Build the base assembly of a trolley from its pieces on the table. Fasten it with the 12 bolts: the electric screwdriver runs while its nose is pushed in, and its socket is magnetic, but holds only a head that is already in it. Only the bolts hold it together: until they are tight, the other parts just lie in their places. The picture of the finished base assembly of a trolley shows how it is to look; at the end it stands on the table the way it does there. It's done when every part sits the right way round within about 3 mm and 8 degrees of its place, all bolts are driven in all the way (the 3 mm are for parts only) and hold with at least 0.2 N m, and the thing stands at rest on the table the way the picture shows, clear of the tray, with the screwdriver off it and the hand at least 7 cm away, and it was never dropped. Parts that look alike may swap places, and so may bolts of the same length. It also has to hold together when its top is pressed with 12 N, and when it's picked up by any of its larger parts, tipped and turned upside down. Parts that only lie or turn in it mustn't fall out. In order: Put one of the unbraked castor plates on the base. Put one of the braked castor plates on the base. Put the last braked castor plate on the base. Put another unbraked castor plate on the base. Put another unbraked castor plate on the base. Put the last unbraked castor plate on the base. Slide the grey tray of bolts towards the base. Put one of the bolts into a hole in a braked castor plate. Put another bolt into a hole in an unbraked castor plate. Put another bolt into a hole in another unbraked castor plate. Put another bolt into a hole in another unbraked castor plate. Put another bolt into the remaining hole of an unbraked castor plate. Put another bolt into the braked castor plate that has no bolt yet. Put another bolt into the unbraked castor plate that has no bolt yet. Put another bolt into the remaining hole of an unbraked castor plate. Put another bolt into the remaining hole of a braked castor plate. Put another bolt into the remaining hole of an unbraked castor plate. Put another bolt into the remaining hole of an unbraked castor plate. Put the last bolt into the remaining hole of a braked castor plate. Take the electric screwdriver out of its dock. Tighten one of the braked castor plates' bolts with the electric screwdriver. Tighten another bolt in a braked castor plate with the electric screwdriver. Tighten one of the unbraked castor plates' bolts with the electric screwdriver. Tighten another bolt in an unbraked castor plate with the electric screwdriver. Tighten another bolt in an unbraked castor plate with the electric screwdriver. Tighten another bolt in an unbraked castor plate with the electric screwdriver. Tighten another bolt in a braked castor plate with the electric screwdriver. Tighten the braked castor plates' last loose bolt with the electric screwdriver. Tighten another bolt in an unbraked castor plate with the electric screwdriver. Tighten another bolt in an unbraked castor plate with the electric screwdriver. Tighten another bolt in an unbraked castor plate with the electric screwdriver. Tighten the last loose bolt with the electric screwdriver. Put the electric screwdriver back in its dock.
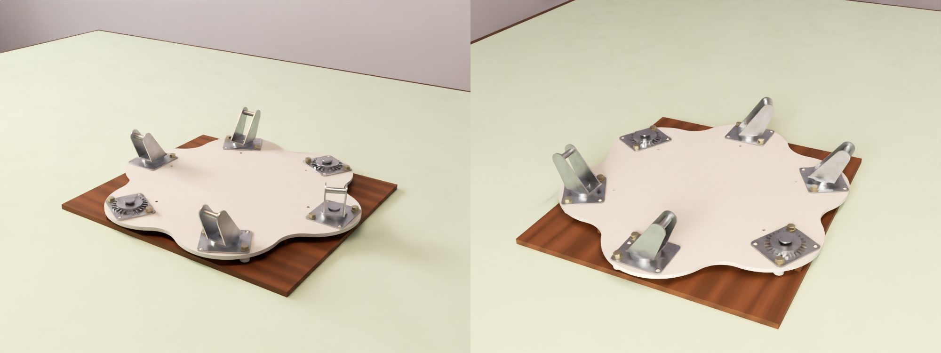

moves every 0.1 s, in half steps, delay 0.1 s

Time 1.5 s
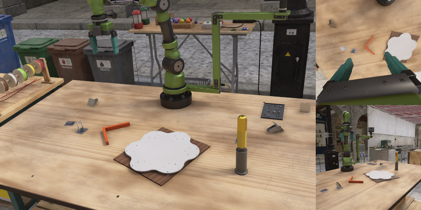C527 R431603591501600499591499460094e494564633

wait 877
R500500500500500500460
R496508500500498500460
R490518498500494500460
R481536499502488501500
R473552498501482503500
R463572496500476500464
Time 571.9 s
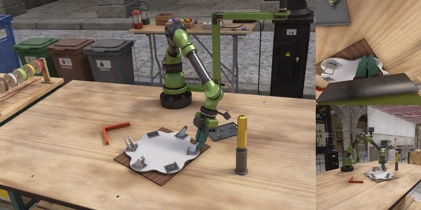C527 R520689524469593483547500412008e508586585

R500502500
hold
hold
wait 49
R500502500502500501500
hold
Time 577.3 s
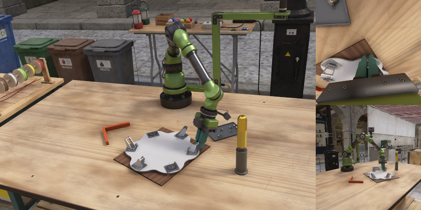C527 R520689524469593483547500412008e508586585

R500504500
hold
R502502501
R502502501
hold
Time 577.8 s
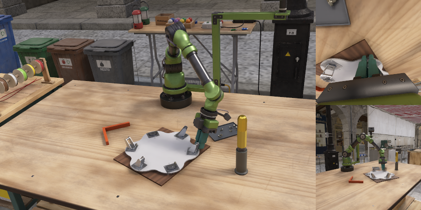C527 R520690524468593484547501412008e508587584

hold
hold
R500502500
hold
R499500502501500498506
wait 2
R500500500
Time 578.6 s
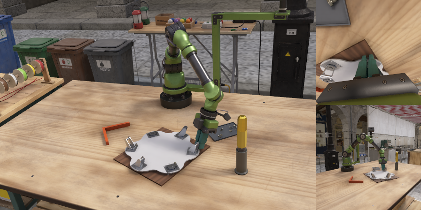C527 R520690524469594484547500412008e508586584

hold
hold
hold
hold
hold
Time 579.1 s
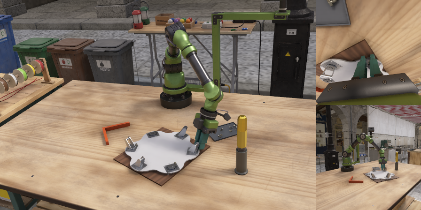C527 R520690524469594484547501412014e508587584

hold
hold
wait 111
R500498500
R502494501498500499500
R504484501
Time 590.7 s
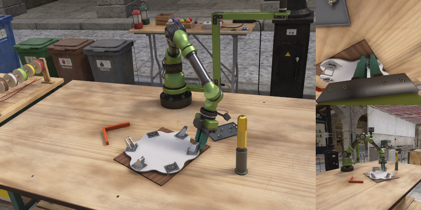C527 R520690524469594484547500412014e508586585

R507472503
R512458507499500502500
R519448512498500506500e505478526
R525446523494500510500
R532452534491500518500
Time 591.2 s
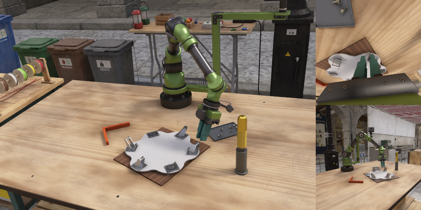C527 R524679527466592481547500412014e509581591

R541474548487498527500
R548494558483494532500
R552514565481490533500
R552526570478488534500
R553532568479482531500e568524501
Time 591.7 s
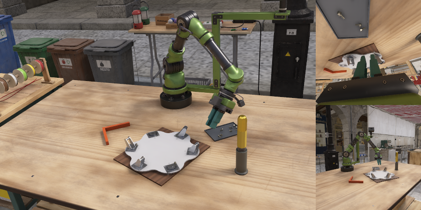C527 R537678542444575465553500415014e526580597

R553532563482476525500e554532489
R547532555486474518500e537532482
R539532548491474512500e528532479
R527528534495478507500e515526478
R515524521499484502500e505522481
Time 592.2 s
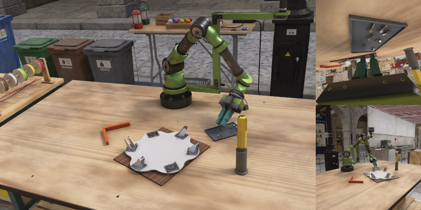C527 R548686556443560444570500429014e536588593

R507518509500492500500
R503510503
R500504500
hold
hold
hold
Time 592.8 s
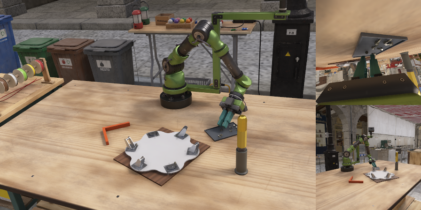C527 R549688557445560442573500431014e537590591

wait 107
R500502500
R500506500500498500500
R499508502500496500500
R499510502
R500510500500498500500
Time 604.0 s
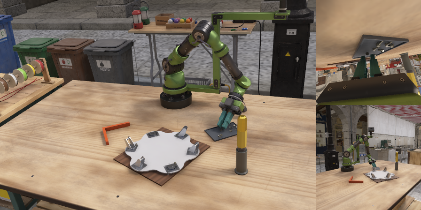C527 R549690557446560441574500433014e537590591

R500508500500498500500
R500506500
hold
hold
R500500500500500500497
hold
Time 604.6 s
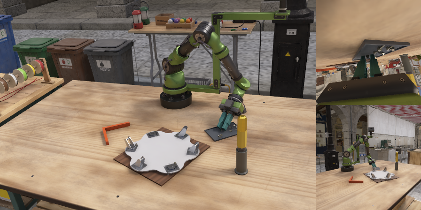C527 R549691557447560440575500433014e538591590

hold
R500500500500500500497
hold
R500500500500500500497
hold
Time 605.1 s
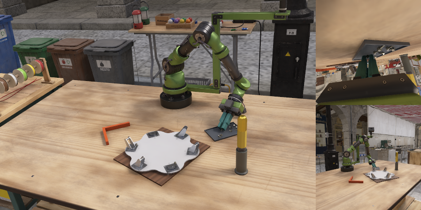C527 R549691557447560440575500433009e538591590

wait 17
R500498500
R500496500
R497490497503500497500
R489480489507500492500
R480468479513500488500
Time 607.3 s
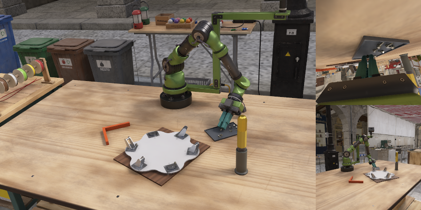C527 R548689556448563442575500433008e534588591

R469458469523500481500
R458454458532500474500
R446456447538502470500e378454525
R440464438539502466500
R437472435540504464500
